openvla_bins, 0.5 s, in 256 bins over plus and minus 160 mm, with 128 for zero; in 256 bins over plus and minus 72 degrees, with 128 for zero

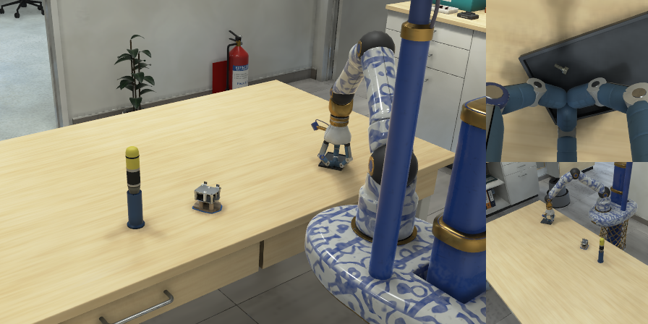R 300 12 2030, -3 90 43, 95 -11 30, 1, tips 0 -9 132, 7 4 132, -7 4 131. Base. Camera 884, 3 -90 -43

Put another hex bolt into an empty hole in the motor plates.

128 122 125 128 128 128 0 128 128 128 128 128 128 128 128 128 128 128 128
